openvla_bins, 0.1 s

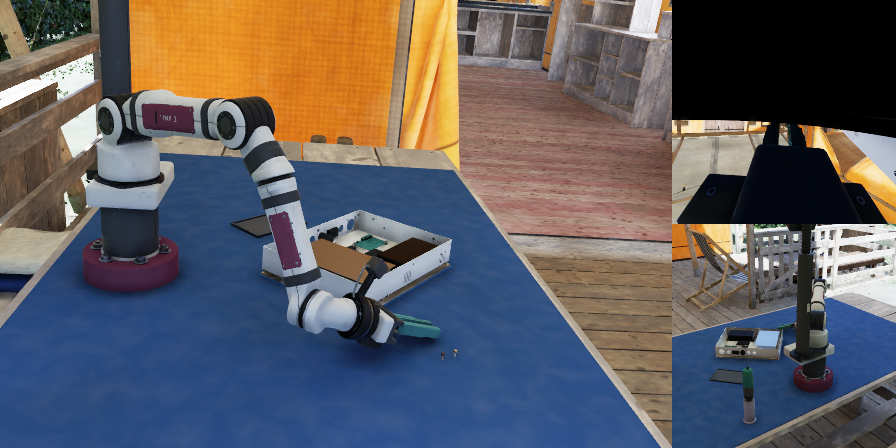R 151 172 1112, 77 21 60, -52 -35 78, 11. Camera 557, 8 -93 -35

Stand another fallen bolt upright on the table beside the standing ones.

126 127 126 128 128 128 35
